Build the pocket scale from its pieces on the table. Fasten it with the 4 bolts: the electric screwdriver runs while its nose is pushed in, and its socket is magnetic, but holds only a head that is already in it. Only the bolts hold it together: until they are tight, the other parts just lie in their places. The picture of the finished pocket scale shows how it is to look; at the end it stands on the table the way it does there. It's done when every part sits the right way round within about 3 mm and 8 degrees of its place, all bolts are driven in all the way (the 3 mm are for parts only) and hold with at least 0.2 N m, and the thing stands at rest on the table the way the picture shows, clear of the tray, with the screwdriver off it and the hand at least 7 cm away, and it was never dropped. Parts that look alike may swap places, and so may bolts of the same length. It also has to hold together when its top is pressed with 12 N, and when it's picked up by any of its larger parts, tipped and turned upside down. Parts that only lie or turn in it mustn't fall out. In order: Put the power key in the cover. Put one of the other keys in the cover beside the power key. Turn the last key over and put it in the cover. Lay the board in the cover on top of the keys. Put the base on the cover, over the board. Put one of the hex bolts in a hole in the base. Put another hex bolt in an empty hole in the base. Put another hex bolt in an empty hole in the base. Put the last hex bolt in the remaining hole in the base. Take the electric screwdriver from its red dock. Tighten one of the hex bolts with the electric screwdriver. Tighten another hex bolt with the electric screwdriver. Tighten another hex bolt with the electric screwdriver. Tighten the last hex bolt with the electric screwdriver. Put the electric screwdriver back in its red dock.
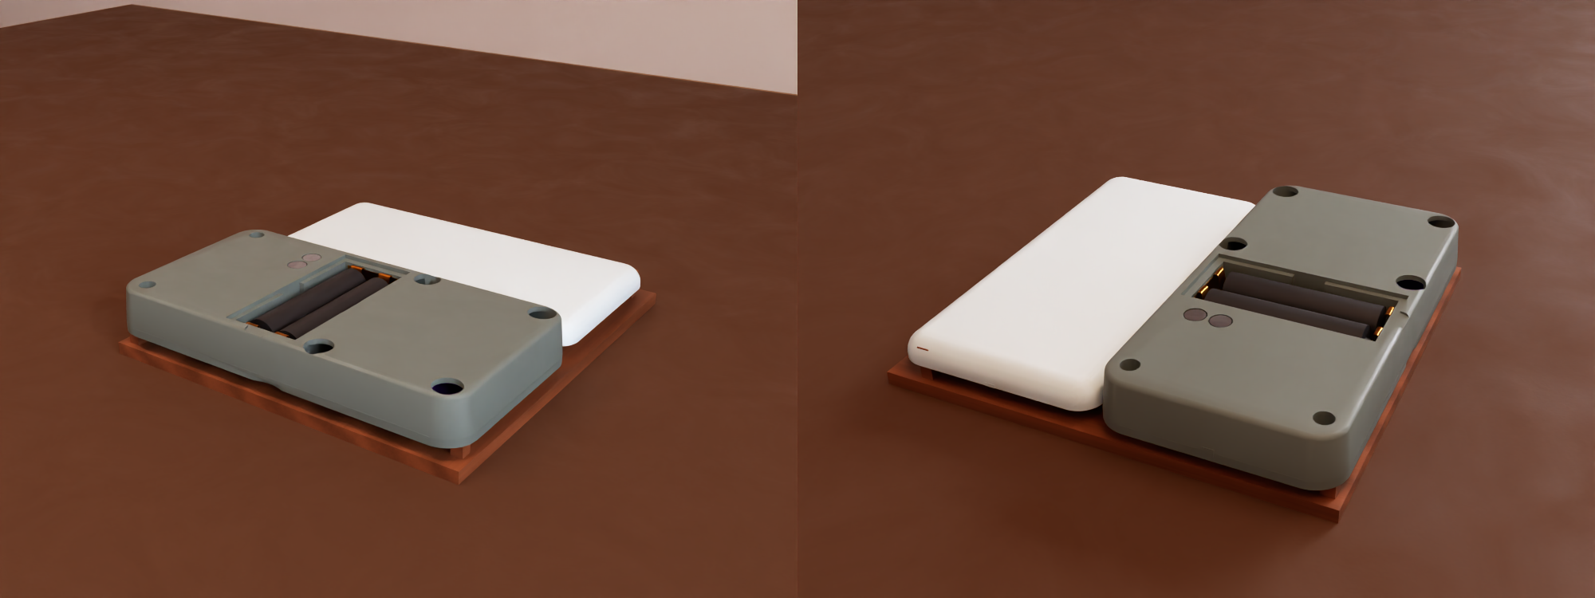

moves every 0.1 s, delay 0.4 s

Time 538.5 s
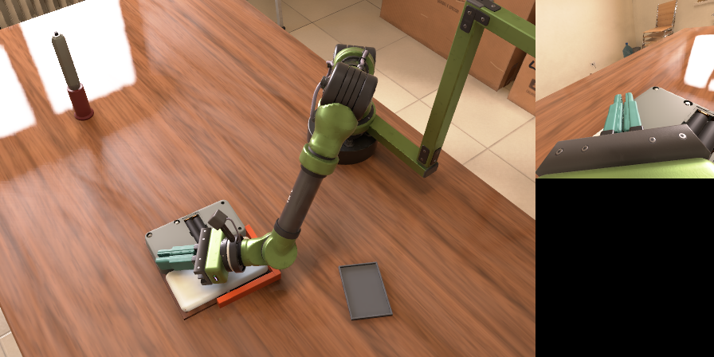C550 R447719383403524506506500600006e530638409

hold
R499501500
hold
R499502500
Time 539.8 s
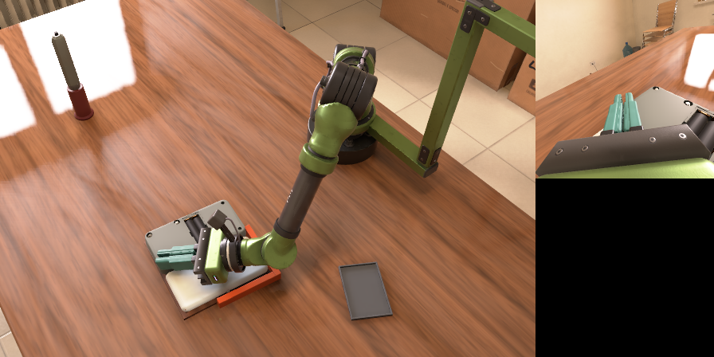C550 R447719383403525506506499600006e530638410

hold
hold
hold
hold
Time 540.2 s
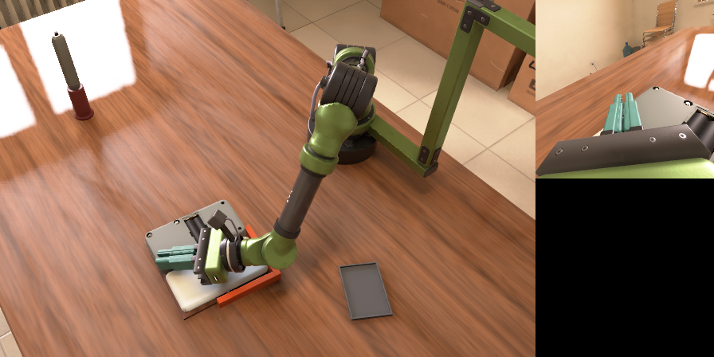C550 R447719383403525506506499600006e530638410

R499502500
R499501500
R499500500
R499499500
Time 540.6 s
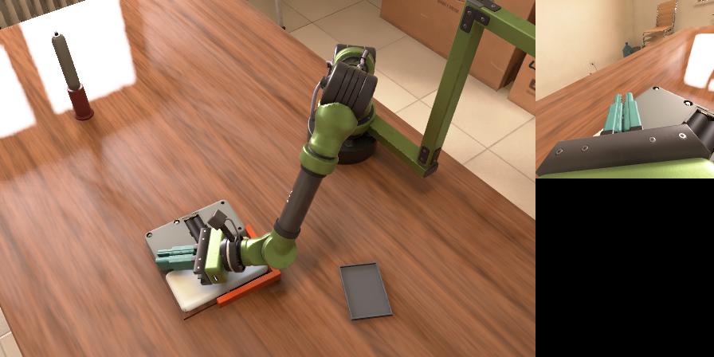C550 R447719383403525506506499600006e530638410

hold
R500500500
R500501500
R500502500
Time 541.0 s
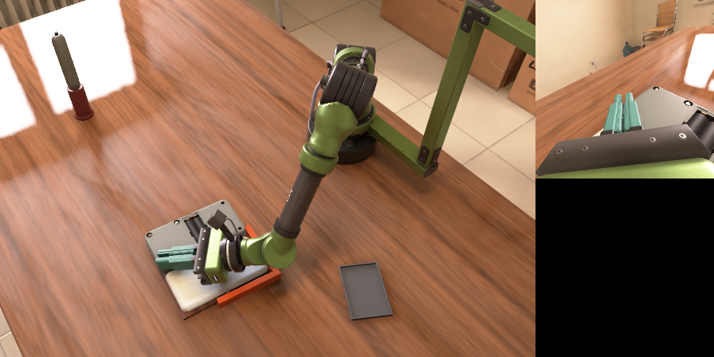C550 R447719383403525506506499600006e530637410

hold
R500502500
hold
hold
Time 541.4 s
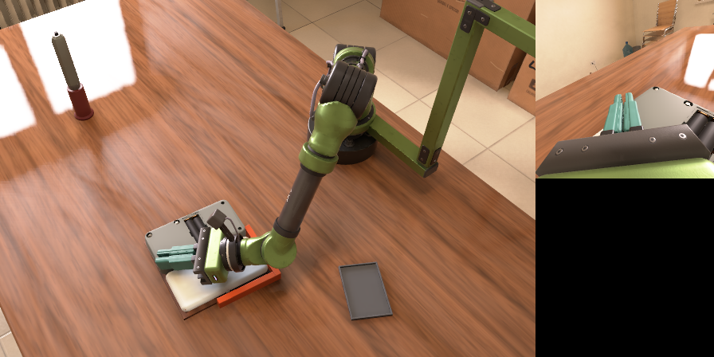C550 R447719383403525506506499600006e530637410

hold
hold
hold
hold
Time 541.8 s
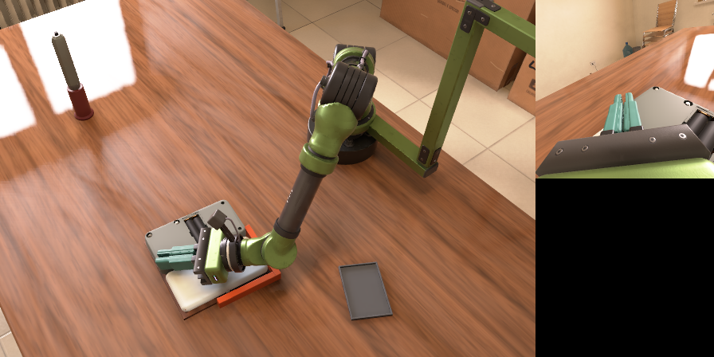C550 R447719383403525506506499600006e530638410

hold
hold
hold
hold
hold
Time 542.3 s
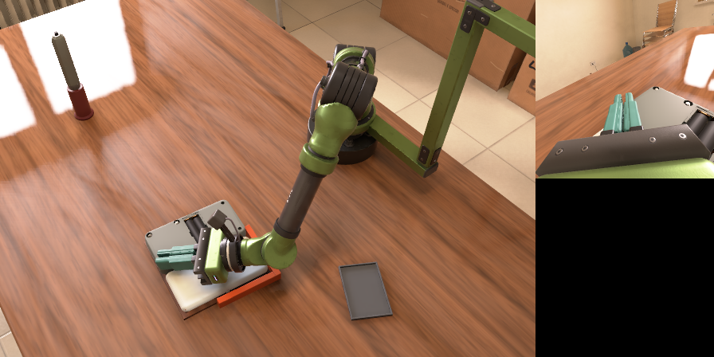C550 R447719383403525506506499600006e530638410

hold
hold
R500501500
R500500500
R500497500
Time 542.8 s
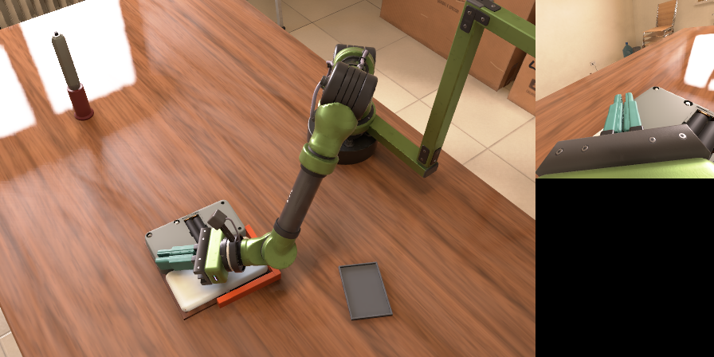C550 R447719383403525506506499600006e530638410

R500495500
R499494500
R500495501
R500496501
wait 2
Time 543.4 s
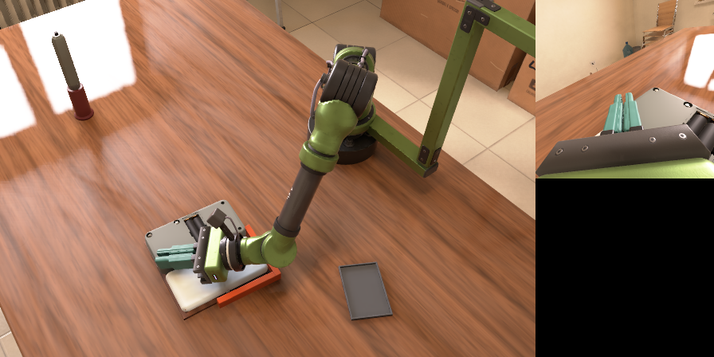C550 R447717383403525506506499600006e530636410

hold
hold
hold
hold
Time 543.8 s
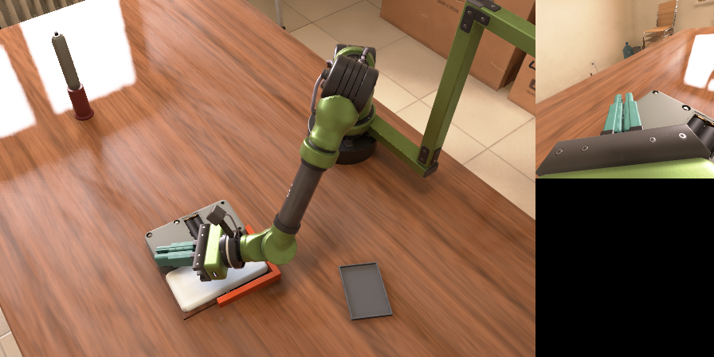C550 R447716383403525506506499600006e531635411

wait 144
R501502499
R501503499
R501504499
R501503500
R500503500
hold
R500502500
R500502500
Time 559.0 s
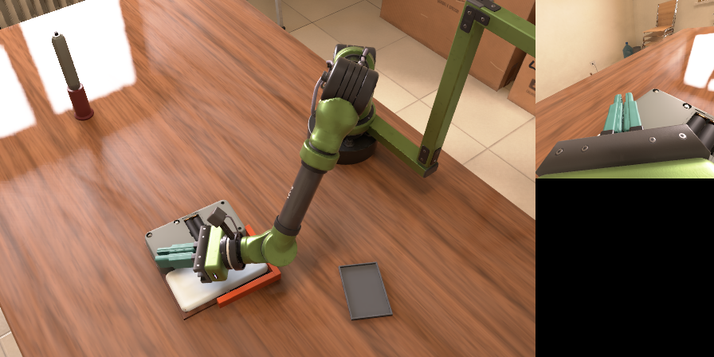C550 R448717383403525506506499600006e531637410

hold
hold
R500501500
hold
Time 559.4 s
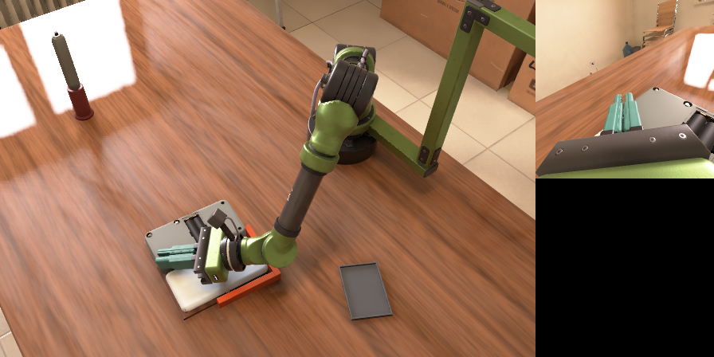C550 R448718383403525506506499600006e530637410

hold
hold
hold
hold
hold
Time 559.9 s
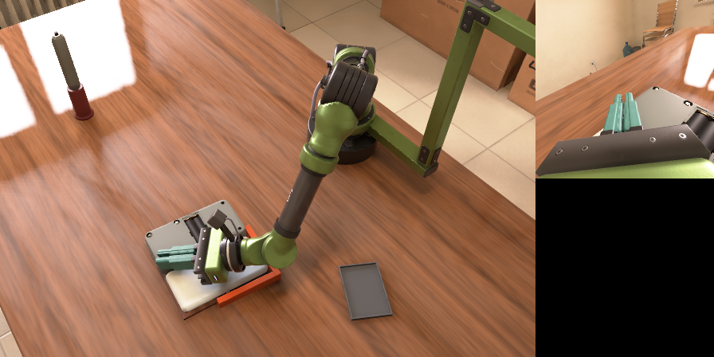C550 R447719383403525506506499600006e530637410

hold
hold
hold
hold
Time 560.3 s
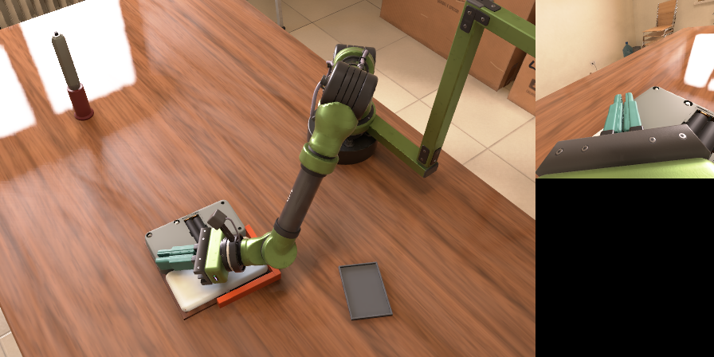C550 R447719383403525506506499600006e530637410

hold
hold
hold
hold
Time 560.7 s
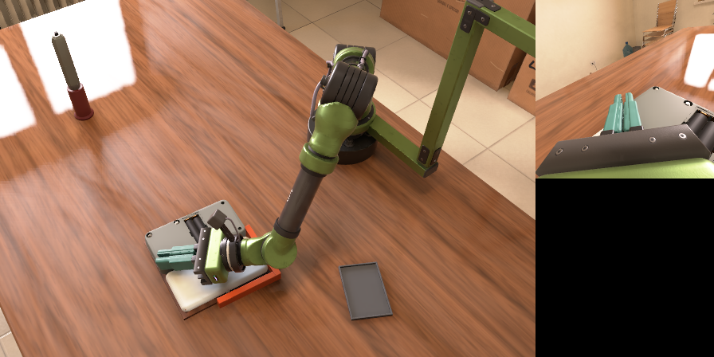C550 R447719383403525506506499600006e530637410

hold
hold
hold
hold
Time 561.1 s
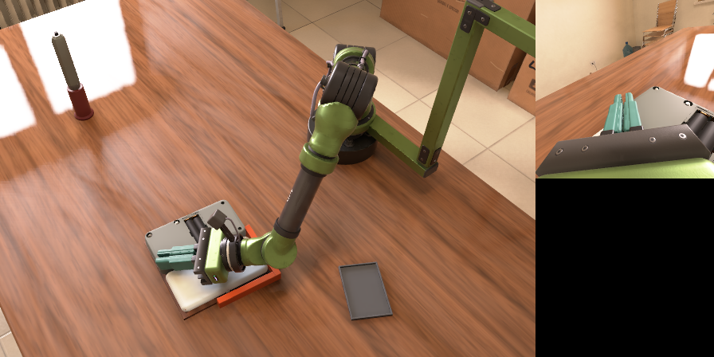C550 R447719383403525506506499600006e530637410

hold
hold
hold
hold
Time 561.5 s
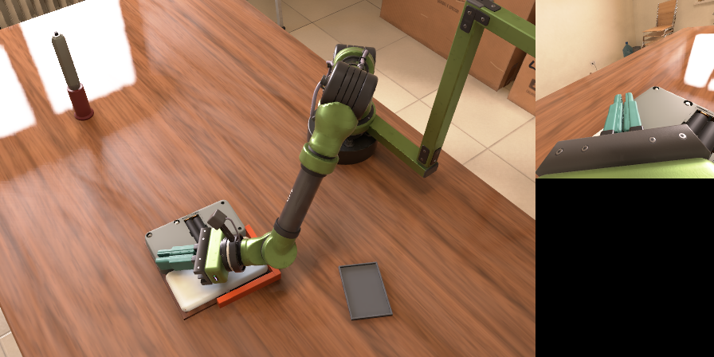C550 R447719383403525506506499600006e530637410

hold
hold
hold
hold
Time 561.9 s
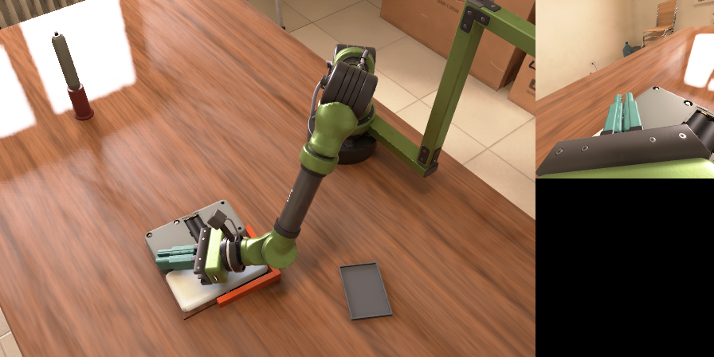C550 R447719383403525506506499600006e530637410

hold
hold
hold
hold
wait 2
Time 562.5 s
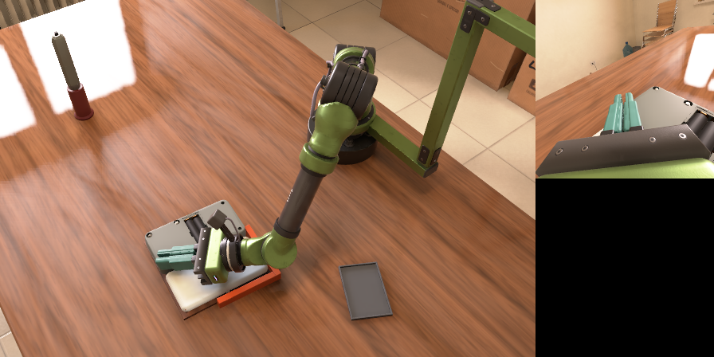C550 R447719383403525506506499600006e530637410

hold
hold
hold
hold
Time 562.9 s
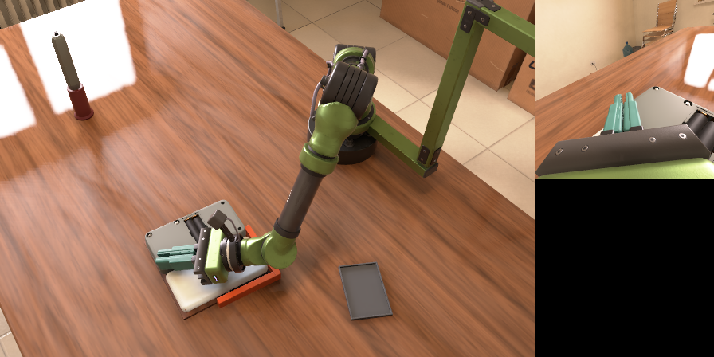C550 R447719383403525506506499600006e530637410

R500500499500500500514
R500500499500500500504
hold
hold
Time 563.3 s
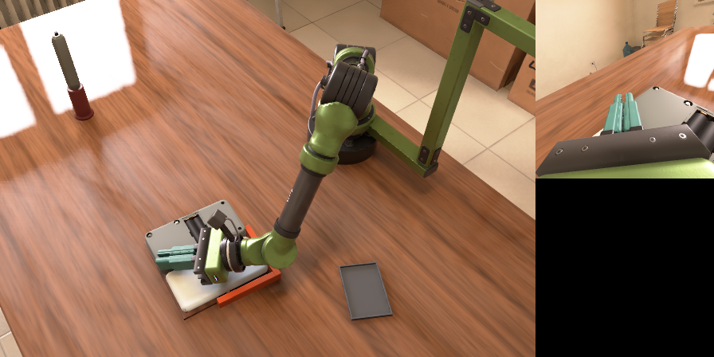C550 R448719383403525506506499600006e530637410

hold
hold
hold
R500500501
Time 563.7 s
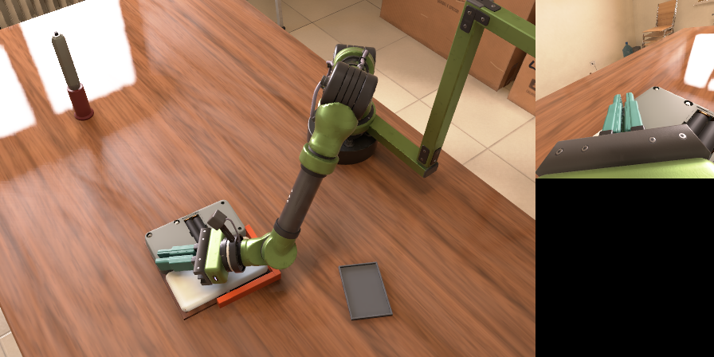C550 R448719382403525506506499600020e530638410

hold
hold
hold
hold
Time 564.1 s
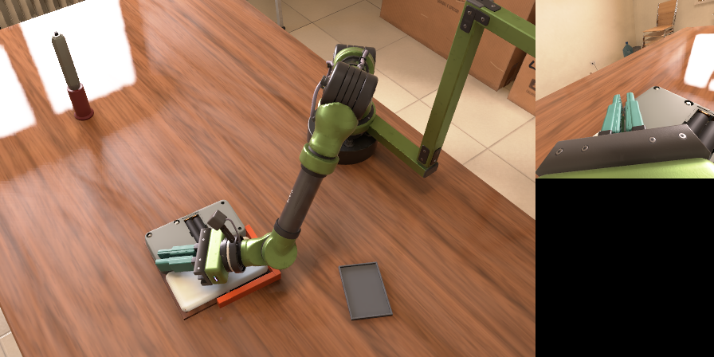C550 R448719382403525506506499600010e530638410

hold
hold
hold
hold
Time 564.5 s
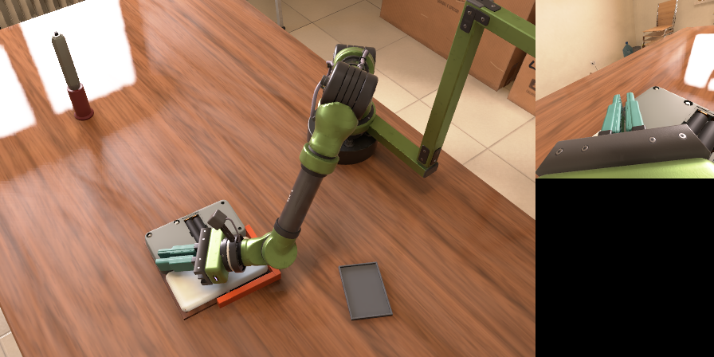C550 R448719383403525506506499600010e530637410

hold
hold
hold
hold
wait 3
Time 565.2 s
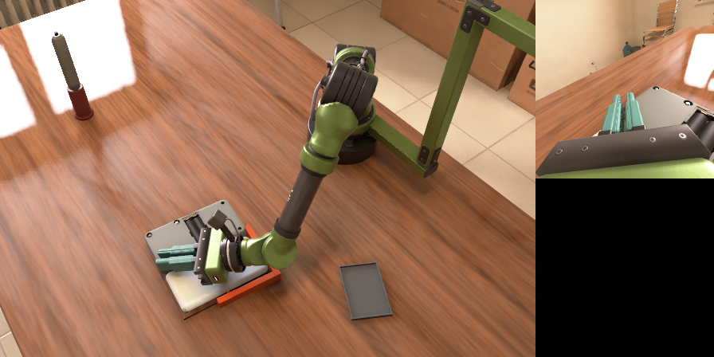C550 R448719383403525506506499600010e530637410

hold
hold
hold
hold
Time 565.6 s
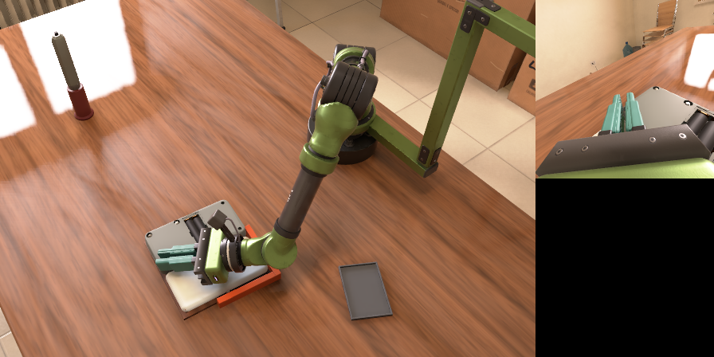C550 R448719383403525506506499600010e530637410

hold
hold
hold
hold
